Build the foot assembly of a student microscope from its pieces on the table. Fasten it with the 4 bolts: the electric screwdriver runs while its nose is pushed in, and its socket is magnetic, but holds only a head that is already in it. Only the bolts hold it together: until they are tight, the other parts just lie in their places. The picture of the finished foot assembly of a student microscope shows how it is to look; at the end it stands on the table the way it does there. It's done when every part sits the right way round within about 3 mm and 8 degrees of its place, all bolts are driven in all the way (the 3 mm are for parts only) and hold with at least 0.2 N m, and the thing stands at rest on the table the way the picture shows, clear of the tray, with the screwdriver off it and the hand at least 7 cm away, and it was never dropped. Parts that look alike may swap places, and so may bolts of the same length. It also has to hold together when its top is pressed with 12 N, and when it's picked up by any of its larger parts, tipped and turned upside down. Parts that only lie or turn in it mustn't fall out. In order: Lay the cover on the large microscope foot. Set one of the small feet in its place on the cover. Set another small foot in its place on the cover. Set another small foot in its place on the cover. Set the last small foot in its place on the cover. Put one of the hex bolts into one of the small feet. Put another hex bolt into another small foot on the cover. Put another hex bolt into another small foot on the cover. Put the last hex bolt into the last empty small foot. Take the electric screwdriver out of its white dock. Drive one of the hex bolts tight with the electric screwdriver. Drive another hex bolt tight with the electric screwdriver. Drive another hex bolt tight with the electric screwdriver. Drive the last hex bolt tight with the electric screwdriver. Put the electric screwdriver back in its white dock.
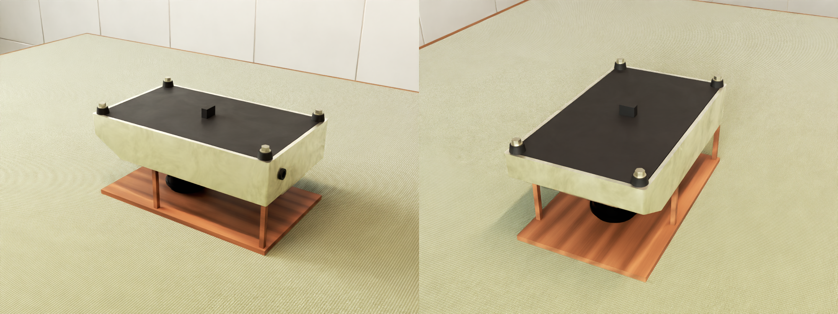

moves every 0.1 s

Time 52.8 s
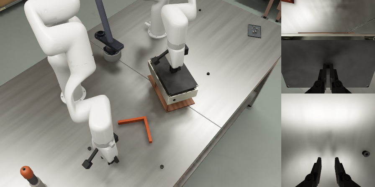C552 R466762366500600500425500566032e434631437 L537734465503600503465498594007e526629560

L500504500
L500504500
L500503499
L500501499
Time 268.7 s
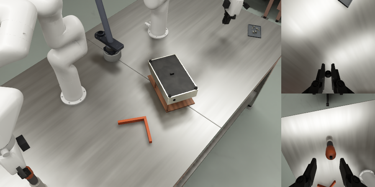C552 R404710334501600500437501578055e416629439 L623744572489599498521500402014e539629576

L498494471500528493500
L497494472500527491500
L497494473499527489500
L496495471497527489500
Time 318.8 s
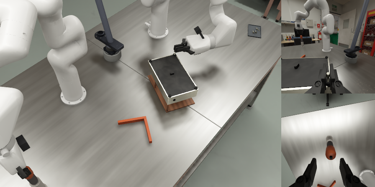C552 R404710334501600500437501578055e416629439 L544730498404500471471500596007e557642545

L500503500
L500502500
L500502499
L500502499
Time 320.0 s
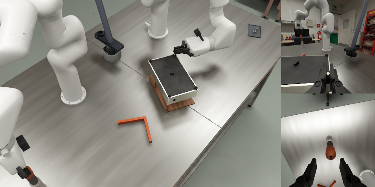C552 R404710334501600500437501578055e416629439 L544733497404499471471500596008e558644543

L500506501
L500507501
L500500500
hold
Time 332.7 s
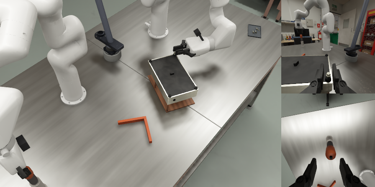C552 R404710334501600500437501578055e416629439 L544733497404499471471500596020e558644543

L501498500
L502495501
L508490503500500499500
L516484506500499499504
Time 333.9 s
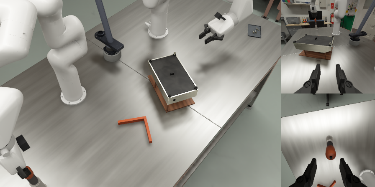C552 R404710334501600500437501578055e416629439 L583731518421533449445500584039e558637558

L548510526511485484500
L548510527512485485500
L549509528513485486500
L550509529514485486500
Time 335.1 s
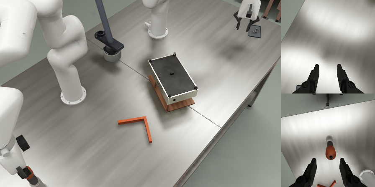C552 R404710334501600500437501578055e416629439 L645743555488592463405499531044e558637561

L546514526517486495500
L546515526515488496500
L543516525512491497500e529526484
L538517524509494498500
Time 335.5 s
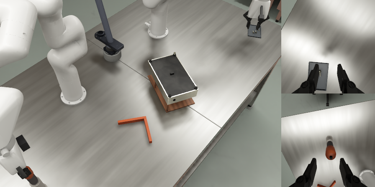C552 R404710334500600500437500578055e416629439 L663749566496598480401500515044e569646554

L529520518505496499500
L518522511502498499500
L509520504501499499500
L503513501
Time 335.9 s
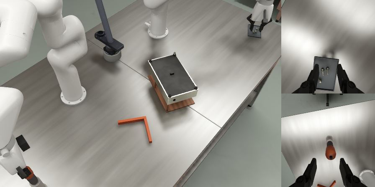C552 R404710334500600500437500578055e416629439 L670757571498599484401500512044e577654553

L501506500
hold
hold
hold
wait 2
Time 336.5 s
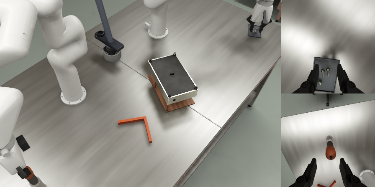C552 R404710334501600500437501578055e416629439 L670758571498599484401500512044e578655553

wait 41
L500500500500500500490
L500502501
L500503501500500500481
L500504501
L500504500500500500481
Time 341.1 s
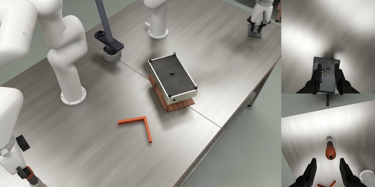C552 R404710334501600500437501578055e416629439 L670759571498599484401500512027e578655553

L500504501
L500504500
L500505500
L500506499
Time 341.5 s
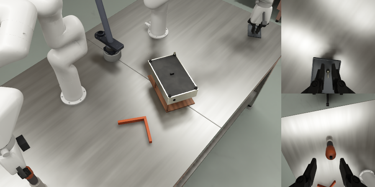C552 R404710334501600500437501578055e416629439 L670761571498599484401500512017e579656553

L500506499
L500505499500500500503
L500505499500500500503
L500505499500500500503
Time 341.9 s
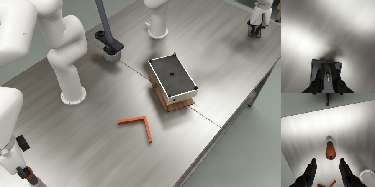C552 R404710334501600500437501578055e416629439 L670763571498599484401500512018e580657553

L500505499
L501504499500500500496
hold
L500500500
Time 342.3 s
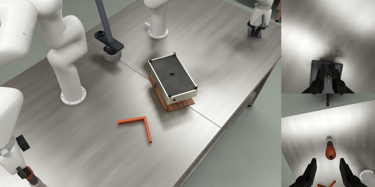C552 R404710334501600500437501578055e416629439 L671764571498599484401500512016e580657553

hold
hold
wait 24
L500500500500500500494
hold
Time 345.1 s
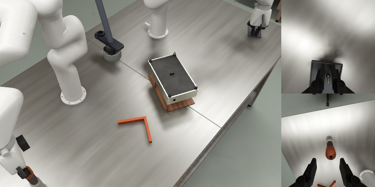C552 R404710334501600500437501578055e416629439 L671764571498599484401500512015e580657553

hold
hold
hold
L500500502
L500500503
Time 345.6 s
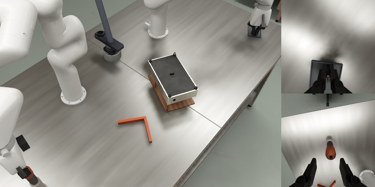C552 R404710334501600500437501578055e416629439 L671764571498599484401500512009e580657553

hold
L501500501
hold
L500500501500500500491
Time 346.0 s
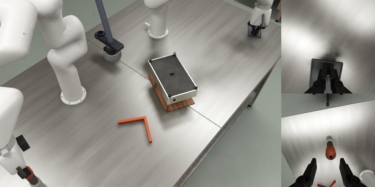C552 R404710334501600500437501578055e416629439 L671764572498599484401500512009e580657553

hold
hold
hold
hold
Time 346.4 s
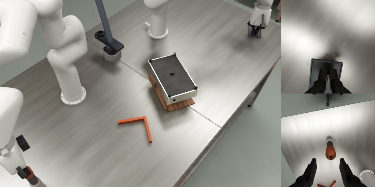C552 R404710334501600500437501578055e416629439 L671764572498599484401500512008e580657553

hold
hold
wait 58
L500496500
L500492499
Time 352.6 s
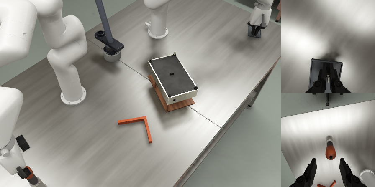C552 R404710334501600500437501578055e416629439 L671764572498599484401500512008e580657553

L498483496
L493476491499501500500
L484472479497502500500
L474475469496503501500
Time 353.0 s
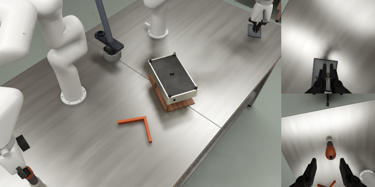C552 R404710334501600500437501578055e416629439 L668754568498598482401501513008e574651554

L466482460494505502500
L465482457491506502500e471478503
L464486458488508504500
L465486456485510504500
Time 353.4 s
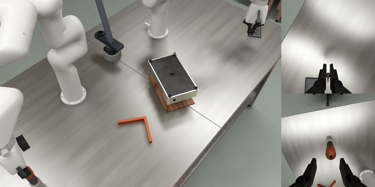C552 R404710334501600500437501578055e416629439 L653747550493595470402500522008e562641555

L466487458484510505500
L463488457484511506500
L463487456484511506500
L464486456484511506500
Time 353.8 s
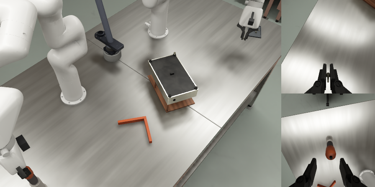C552 R404710334501600500437501578055e416629439 L638742532481586452407500537008e557636560

L464487456485511507500
L464487455485511508500e497499497
L465486455485510508500
L465486456485510509500
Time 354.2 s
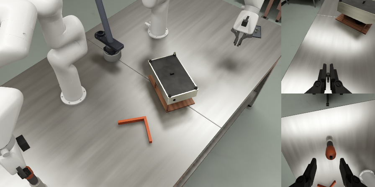C552 R404710334501600500437500578055e416629439 L623736513465571440414500551008e554635559

L466487456485511510500
L466488455486511510500
L466489457486511510500
L465488458487510511500
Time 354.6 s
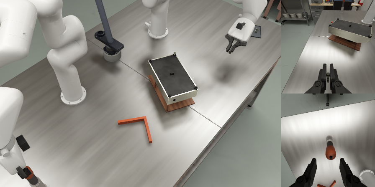C552 R404710334501600500437500578055e416629439 L608731495446553434423500563008e557637556

L463488458487511512500
L463487458488510512500e508511482
L465488460489510512500
L463488457488511513500
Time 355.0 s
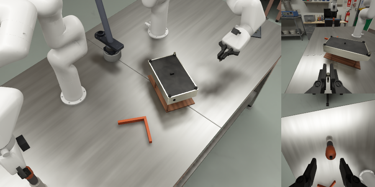C552 R404710334500600500437500578055e416629439 L592725478429531437433500575008e560641550

L465490459489510513500
L465491459490509513500
L466491459492508511500
L465492457494507509500
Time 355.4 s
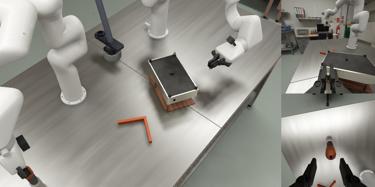C552 R404710334500600500437500578055e416629439 L578721460417509445445500583008e564648542

L466494458496505506500
L470499463497503504500
L479508474
L487515484500500502500e498510487
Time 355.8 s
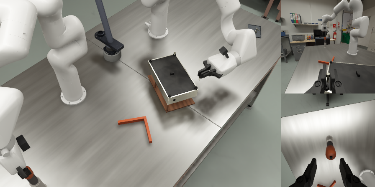C552 R404710334500600500437500578055e416629439 L565721445413501450450500587008e563653535

L494515492500499501500
L497511498
L501505500
hold
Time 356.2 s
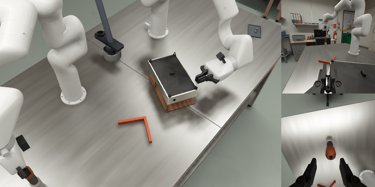C552 R404710334501600500437501578055e416629439 L564725443414500449449500586008e563655533

hold
hold
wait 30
L500501500
L500503500
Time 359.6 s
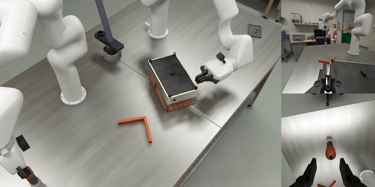C552 R404710334501600500437501578055e416629439 L564725443414500449449500586008e563655533

L501506500
L501507501
L501506501
L500505500
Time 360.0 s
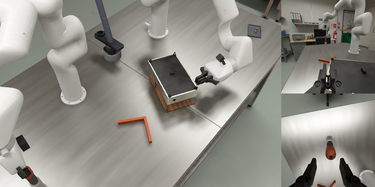C552 R404710334501600500437501578055e416629439 L564728444414500449449500586008e564657532

L500504499
L500503500
L500503500
L500503500
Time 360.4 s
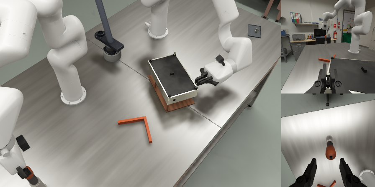C552 R404710334501600500437501578055e416629439 L564729443414500449449500586008e565658532

L500503500
L500504500
L500505500
L499506500
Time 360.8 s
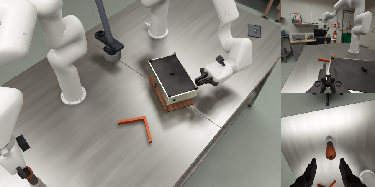C552 R404710334501600500437501578055e416629439 L564730443414499450450500586008e565658531

L499507500
L499509500
L500500500500500500500
hold
hold
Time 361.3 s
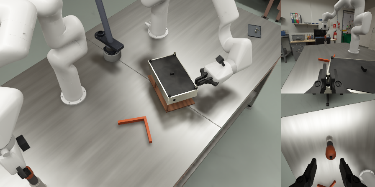C552 R404710334501600500437501578055e416629439 L564730443414499450450500586008e565658531

hold
hold
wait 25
L499501500501500500500
L497501501
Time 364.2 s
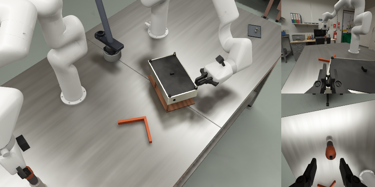C552 R404710334501600500437501578055e416629439 L564730443414499450450500586008e565658531

L497502500
L499502499
L500502498
L501502498
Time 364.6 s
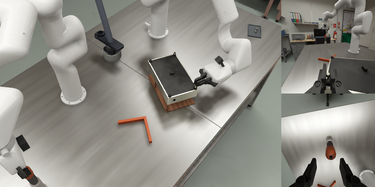C552 R404710334501600500437501578055e416629439 L563731443414500450450500586008e565658531

L502502499
L502502500
L502502501
L501502502
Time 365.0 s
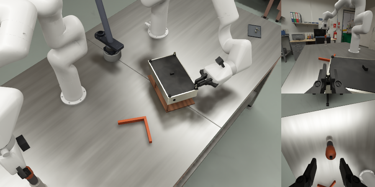C552 R404710334501600500437501578055e416629439 L564731443414499450450500586008e566659531

L500503503
L499503503
L498500501
L497500500
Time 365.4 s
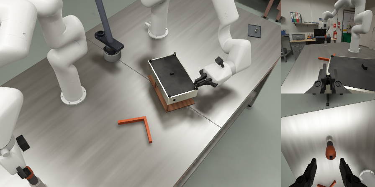C552 R404710334501600500437501578055e416629439 L564732444414500449449500586008e566659531

L497501499
L497502497
L498502497500500500500
L500502497
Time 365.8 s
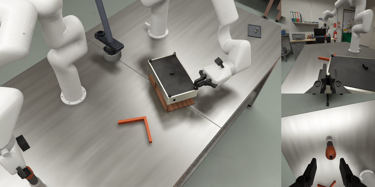C552 R404710334501600500437501578055e416629439 L563733443414500449449500586008e566659531

L500501498
L500501500
L500501501
hold
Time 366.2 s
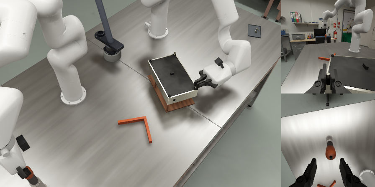C552 R404710334501600500437501578055e416629439 L563733443414500449449500586008e566660531

hold
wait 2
Le523501522
hold
hold
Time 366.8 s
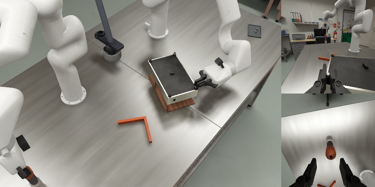C552 R404710334501600500437500578055e416629439 L564733443414500449449500586008e571660536

hold
L500500500
L500500500500500500514
L500499500500500500512
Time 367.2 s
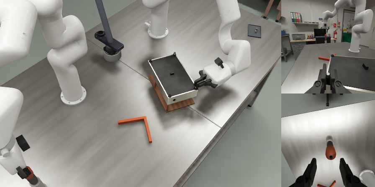C552 R404710334501600500437501578055e416629439 L563733443414500449449500586009e571660536

hold
L500499500
hold
hold
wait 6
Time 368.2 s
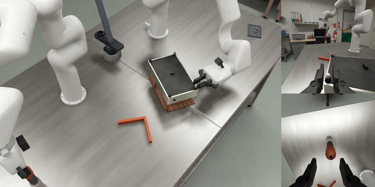C552 R404710334501600500437501578055e416629439 L563733443414500449449500586020e571659536

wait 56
L501498501
L504495502
L510489507
L516483513501500499503
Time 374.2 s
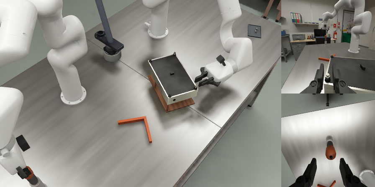C552 R404710334501600500437501578055e416629439 L566730445414500449449500586020e571658537

L524486524501499498500
L531493534502497496507
L537502542504495494500
L536502543505494492503
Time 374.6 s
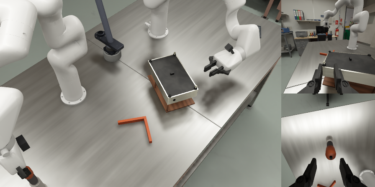C552 R404710334501600500437501578055e416629439 L579727459417508445445500583029e571653545

L534505543507493491500
L535507541509491489504
L535507539510490488500
L535507539510490488503
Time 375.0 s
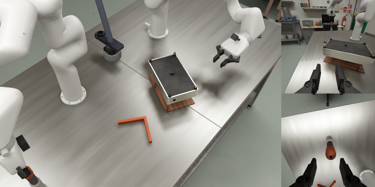C552 R404710334501600500437501578055e416629439 L594730477428528436434500575037e567645553

L535509541511490488500
L536509542512489488503
L536510542513489489500
L537509542513490489500
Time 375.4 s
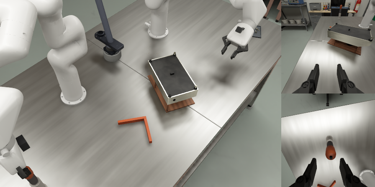C552 R404710334501600500437501578055e416629439 L609734494445550433423500563043e562639560

L538508542513490490500
L538507541513489490500
L537508541514489491500
L535507541514490491504
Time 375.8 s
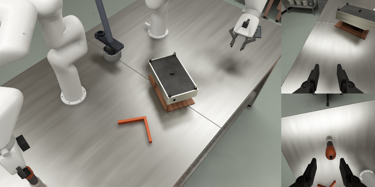C552 R404710334501600500437501578055e416629439 L625737512463568437414500551043e559637564

L535507542515490492500
L534507543515489492500e497498500
L536508544516489493500
L537508542516489493500
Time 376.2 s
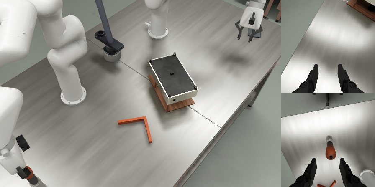C552 R404710334501600500437501578055e416629439 L640740530480584449407500537047e559636564

L536510541515489494497
L535511544516489495500
L534510544516490496500
L534509542515490496500
